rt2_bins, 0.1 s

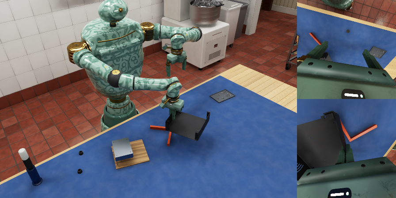R 574 36 123, -1 0 -100, -91 -42 0, 1. L 393 220 267, 0 0 -100, 0 100 0, 110. Base. Camera 1365 -653 1008, -67 46 -59, 59 81 -5

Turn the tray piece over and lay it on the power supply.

0 128 128 128 128 128 128 254 128 128 128 128 128 128 0 128 111 128
